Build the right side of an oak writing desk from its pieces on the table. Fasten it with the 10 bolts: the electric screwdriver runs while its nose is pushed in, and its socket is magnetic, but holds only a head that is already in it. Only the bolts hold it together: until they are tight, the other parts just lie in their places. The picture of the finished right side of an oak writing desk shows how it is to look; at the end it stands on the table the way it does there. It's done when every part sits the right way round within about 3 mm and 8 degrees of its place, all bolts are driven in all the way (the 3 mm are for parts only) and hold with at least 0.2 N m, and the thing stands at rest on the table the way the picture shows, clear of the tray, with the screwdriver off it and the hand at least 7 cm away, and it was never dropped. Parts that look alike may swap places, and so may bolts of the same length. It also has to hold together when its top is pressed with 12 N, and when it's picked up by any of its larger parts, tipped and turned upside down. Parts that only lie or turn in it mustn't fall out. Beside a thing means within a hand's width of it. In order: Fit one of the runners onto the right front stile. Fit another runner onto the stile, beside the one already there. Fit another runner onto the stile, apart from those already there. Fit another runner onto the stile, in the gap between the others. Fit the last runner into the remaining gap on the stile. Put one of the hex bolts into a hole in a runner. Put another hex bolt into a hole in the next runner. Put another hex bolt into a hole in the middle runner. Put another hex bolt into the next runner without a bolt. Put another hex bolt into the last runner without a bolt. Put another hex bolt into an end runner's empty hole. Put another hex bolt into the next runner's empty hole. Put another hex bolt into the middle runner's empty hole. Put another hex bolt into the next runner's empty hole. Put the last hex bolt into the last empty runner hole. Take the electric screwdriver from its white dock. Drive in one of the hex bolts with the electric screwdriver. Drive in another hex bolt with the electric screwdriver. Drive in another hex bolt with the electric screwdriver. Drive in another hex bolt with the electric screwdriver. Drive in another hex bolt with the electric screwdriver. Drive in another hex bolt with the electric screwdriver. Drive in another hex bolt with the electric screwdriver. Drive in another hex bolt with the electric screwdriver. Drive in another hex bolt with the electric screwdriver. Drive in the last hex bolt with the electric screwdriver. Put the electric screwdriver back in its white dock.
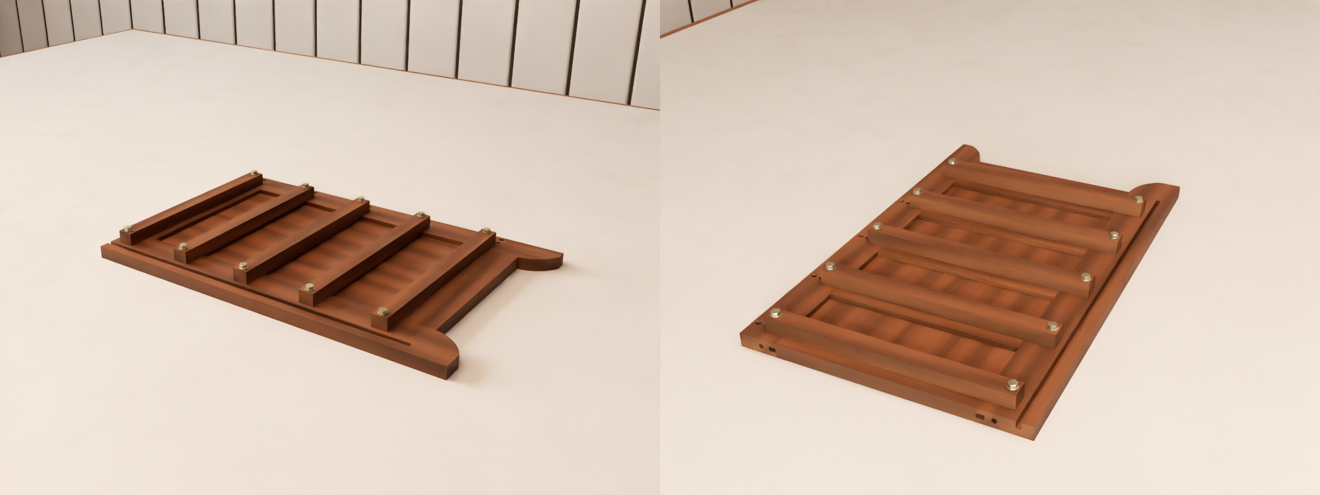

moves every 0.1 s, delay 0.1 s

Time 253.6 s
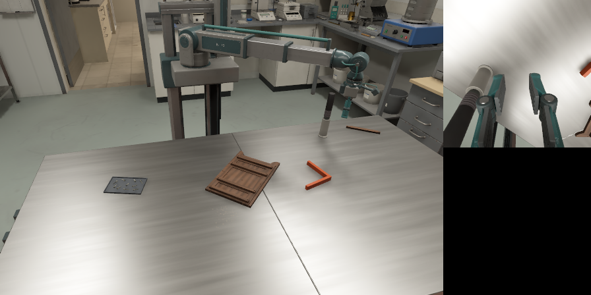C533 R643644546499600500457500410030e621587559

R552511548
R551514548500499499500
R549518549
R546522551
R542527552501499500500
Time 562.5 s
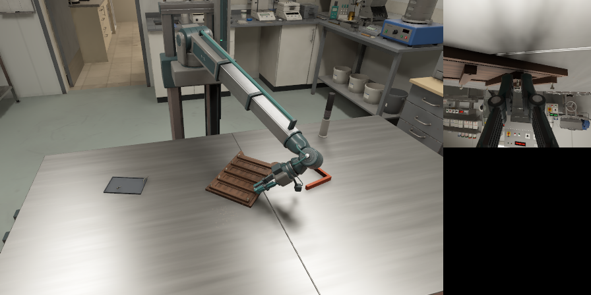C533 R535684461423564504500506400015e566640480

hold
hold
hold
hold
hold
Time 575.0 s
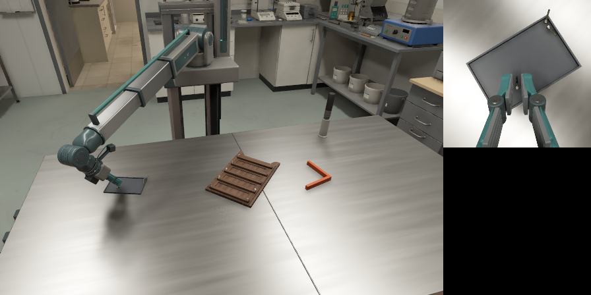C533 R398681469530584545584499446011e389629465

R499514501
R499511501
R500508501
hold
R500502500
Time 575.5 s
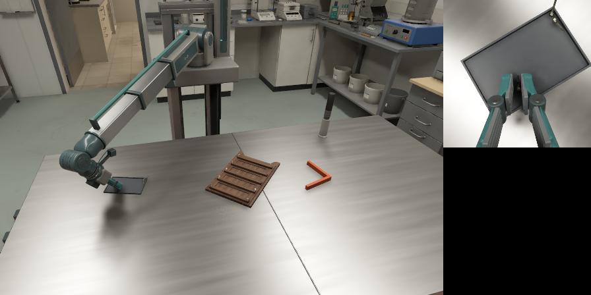C533 R397686469529584546584499446010e389633465

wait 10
R501500500
hold
R502501500
R502501500500500500495
R501502500500500500495
R501502500500500500495
hold
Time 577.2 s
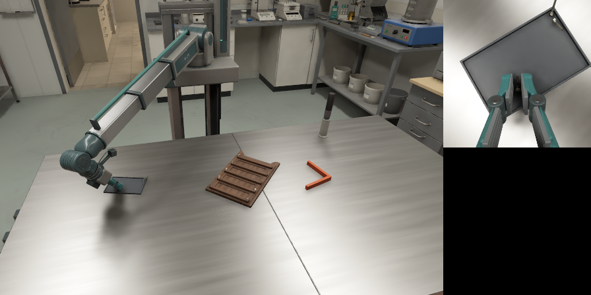C533 R398686469529584546584500447008e390633465

hold
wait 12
R501498500
R502492500
R509484500495500503500
R520475500489500507500
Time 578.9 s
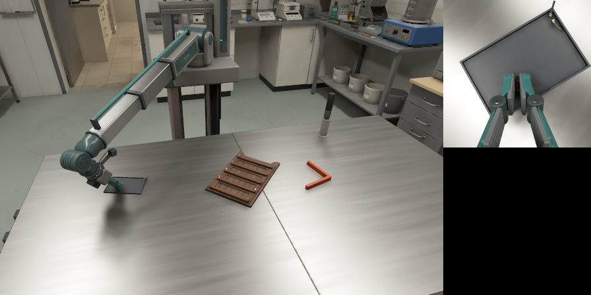C533 R398684469529585545584500447007e390631465

R536472502484499510500
R551473503481499512500
R560476504481499512500
R566481504481499512500
R568483503483499511500
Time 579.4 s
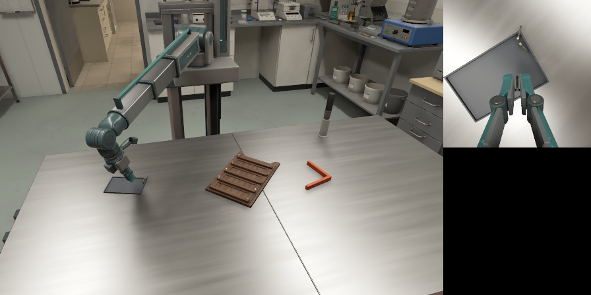C533 R417675470515596524585500448007e415616479

R570485503484499510500
R570487504485499509500
R570489505485499508500
R570492506486499508500
R571494507486499508500
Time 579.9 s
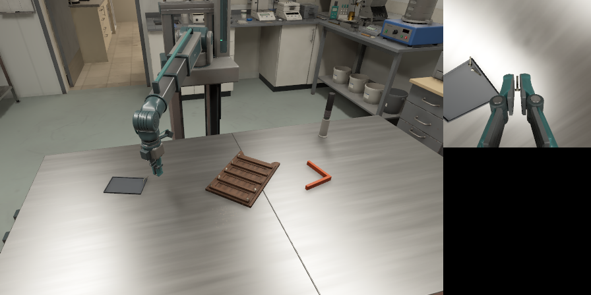C533 R444670471501600503586501449007e446609493

R572495507486499508500
R574496508486499508500
R575497507487500507500
R574497507487500507500
R573498505487499507500
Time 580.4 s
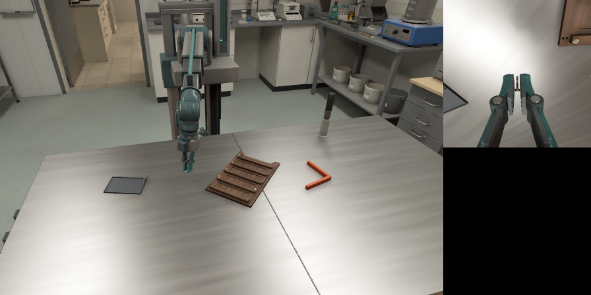C533 R473668474490598485586501449007e476608506

R572500505486499508500
R572501504486499508500
R571501503486499508500
R572502502486499508500
R573504502485499508500
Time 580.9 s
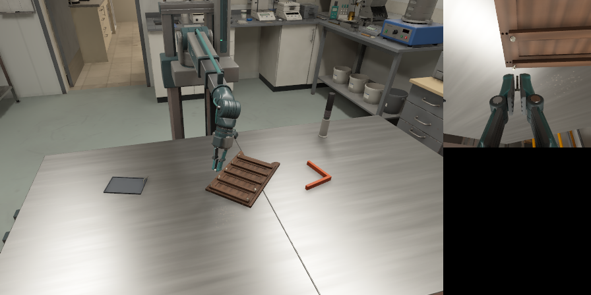C533 R501669476479592467586502450007e505611517

R573506503484499509500
R573508504483499510500
R569510504482499511500
R566513504480499511500
R555517503480499511500
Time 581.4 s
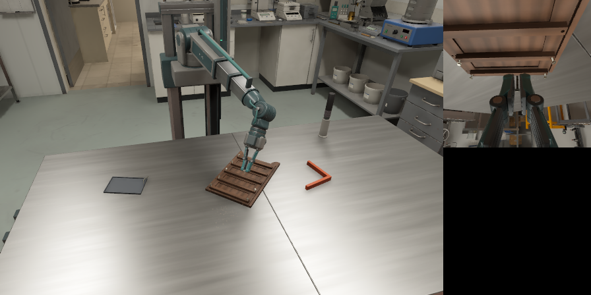C533 R529672477467578447587503450007e535621527

R541519503482499510500
R526518502487499507500
R514516501492499504500
R506511500
hold
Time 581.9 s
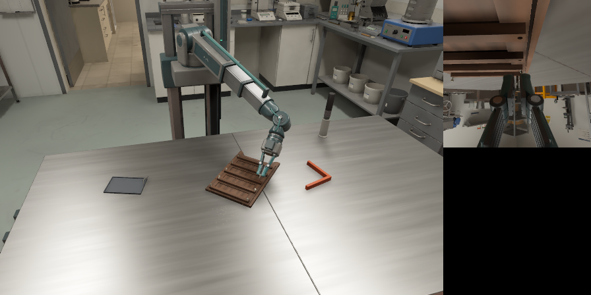C533 R540679477461564434587502451007e548633533

hold
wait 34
R500501500
R500504500
R500506501
R501507501
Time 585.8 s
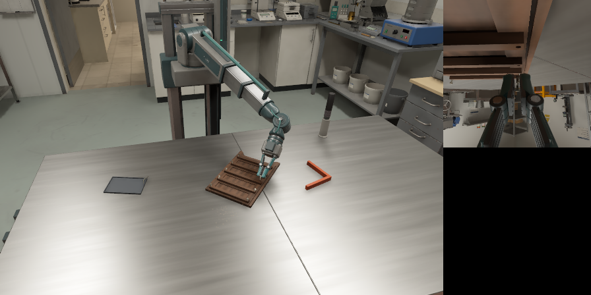C533 R540680477461564434587502451007e548635533

R501507501
R501506501
R501506501
R500505500
R500504500
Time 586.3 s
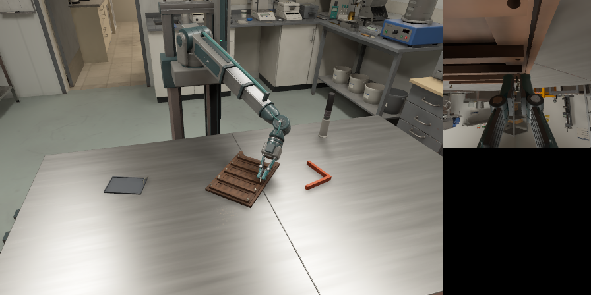C533 R541682478461564434587502451007e548637534

R500504499
hold
R500500500
hold
hold
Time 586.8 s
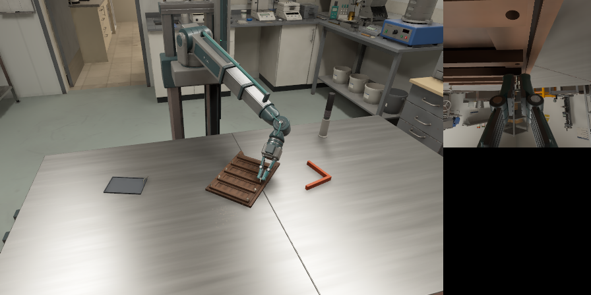C533 R541683477461564434587502451007e548637534

hold
hold
hold
hold
hold
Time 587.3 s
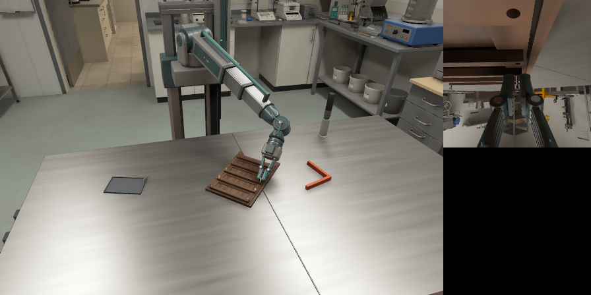C533 R541683478461564434587502451007e548637534

hold
hold
hold
hold
hold
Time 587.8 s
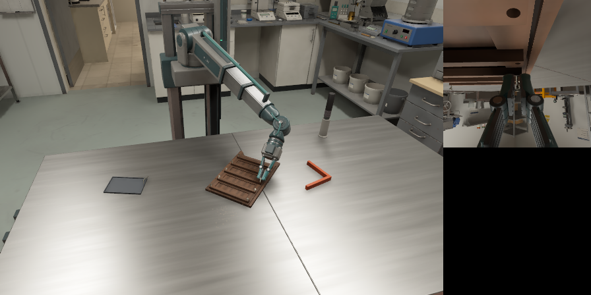C533 R541683478461564434587502451007e548637534

hold
hold
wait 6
R501501500
hold
hold
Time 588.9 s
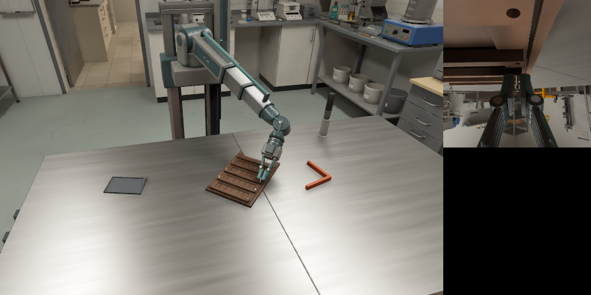C533 R541683478461564434587502451007e549637534

R500502500
hold
R500503500
R500500500
hold
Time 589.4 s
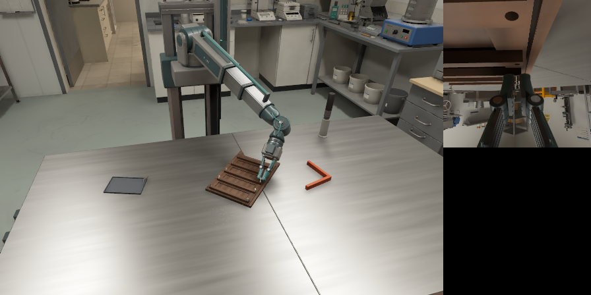C533 R541683478461564434587502451007e549637534

hold
R500500500
hold
hold
hold
hold
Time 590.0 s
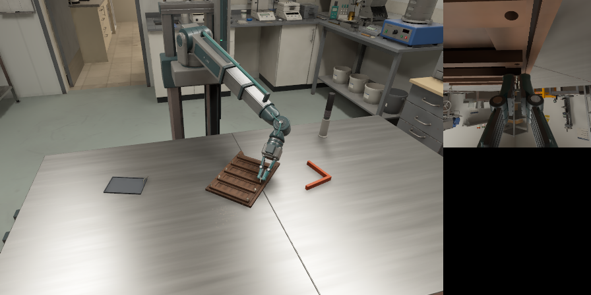C533 R541683478461564434587502451007e549637534

hold
hold
hold
hold
hold
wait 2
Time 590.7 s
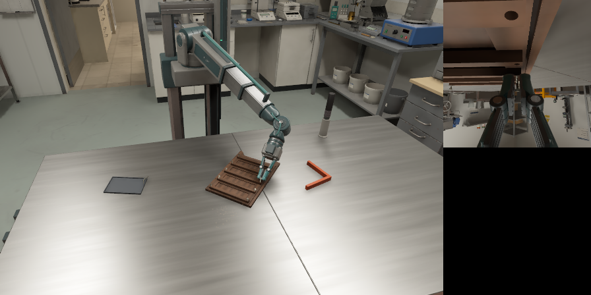C533 R541683478461564434587502451007e549637534

hold
hold
R501501501
hold
hold
R501501501
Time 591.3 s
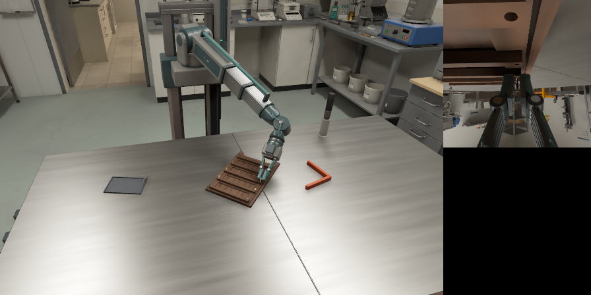C533 R541683478461564434587502451007e549637534

hold
R500501500
R500502500
R500503500
R499503500
